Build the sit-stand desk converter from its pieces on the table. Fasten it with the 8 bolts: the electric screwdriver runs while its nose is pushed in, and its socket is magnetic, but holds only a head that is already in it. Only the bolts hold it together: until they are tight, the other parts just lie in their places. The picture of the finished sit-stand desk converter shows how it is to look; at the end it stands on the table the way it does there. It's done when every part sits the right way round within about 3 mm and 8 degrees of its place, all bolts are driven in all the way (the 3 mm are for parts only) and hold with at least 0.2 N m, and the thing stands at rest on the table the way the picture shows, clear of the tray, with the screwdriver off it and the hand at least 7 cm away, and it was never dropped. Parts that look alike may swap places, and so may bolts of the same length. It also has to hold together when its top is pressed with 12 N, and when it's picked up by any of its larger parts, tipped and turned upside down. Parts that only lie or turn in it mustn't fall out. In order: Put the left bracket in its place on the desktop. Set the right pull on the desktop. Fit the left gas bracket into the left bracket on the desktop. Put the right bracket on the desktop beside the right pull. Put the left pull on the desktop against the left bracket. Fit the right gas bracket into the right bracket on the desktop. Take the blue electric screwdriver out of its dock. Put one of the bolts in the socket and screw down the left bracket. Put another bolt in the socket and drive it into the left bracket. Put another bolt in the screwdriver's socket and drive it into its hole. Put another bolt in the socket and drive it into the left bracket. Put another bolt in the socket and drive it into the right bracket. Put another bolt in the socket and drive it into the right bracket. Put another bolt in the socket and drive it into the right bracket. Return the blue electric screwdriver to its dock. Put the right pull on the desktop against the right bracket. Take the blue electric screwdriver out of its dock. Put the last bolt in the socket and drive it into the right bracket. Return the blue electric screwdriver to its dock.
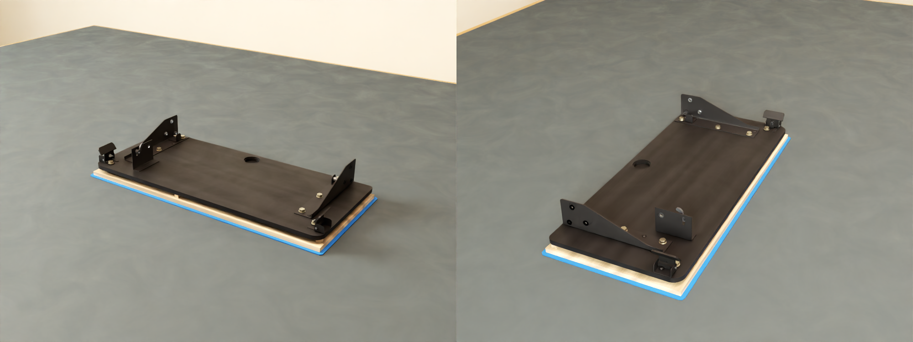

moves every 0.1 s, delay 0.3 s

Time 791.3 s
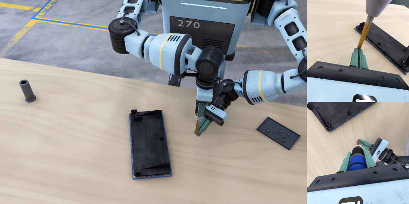C546 R542688426500600500516500599035e476635465 L543723426440548437428500569002e637654440

hold
hold
hold
L500499500
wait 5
L500499500499500501514
L500500500500500500512
L500501500500500500500
R500497499 L501501502
R500495500 L503500504
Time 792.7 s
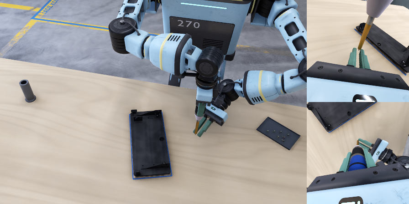C546 R542688426499600501516499599035e476635465 L543722426439548436427500569014e637654440

R500492501 L504500505
R500490501 L505500505
R500491500 L504500504
R500494500
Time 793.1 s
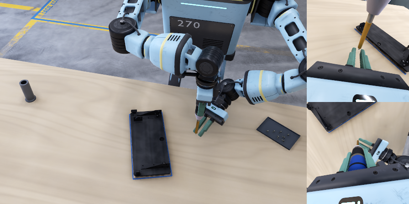C546 R542687426500600501516499599035e476635465 L543722427439547436427500569014e637654440

R500496500
hold
hold
hold
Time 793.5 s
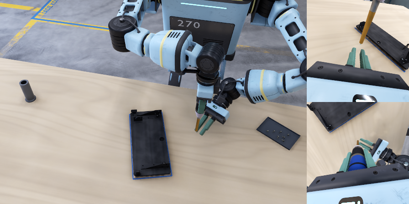C546 R542684426499600501516499599035e476634465 L545722428439548436427500569014e639655441

hold
hold
hold
hold
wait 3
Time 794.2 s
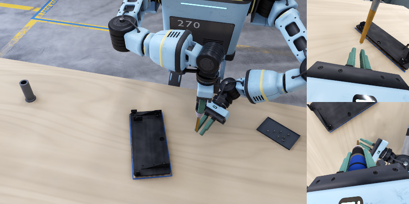C546 R542684426500600501516499599035e476633465 L545722428439548436427500569014e639655441

hold
hold
hold
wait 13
L500500500500500500503
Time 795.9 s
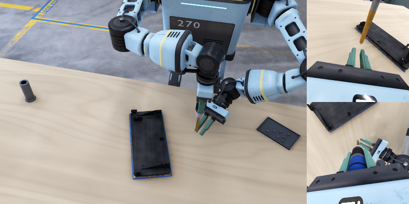C546 R542684426500600501516499599035e476633465 L545722428439548436427500569014e639655441

R498499498500502500500 L501496500
R495500495499503500500 L502492501501500499495
R489500490499504500500 L504484502502500498500
R484501486500507500500 L507476502503500497500
R478501480500509500500 L510467502504500496500
